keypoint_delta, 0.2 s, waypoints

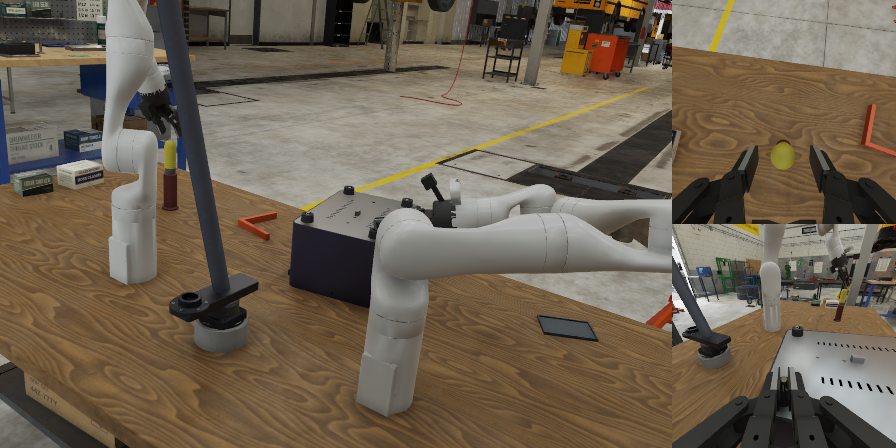R 148 434 1201, -95 24 19, 19 1 98, 8. L -434 388 1689, 22 87 45, 90 0 -44, 57. Camera 627, 3 35 94, 100 -10 0

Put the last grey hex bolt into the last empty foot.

R498500499501500509498500493 L500500500
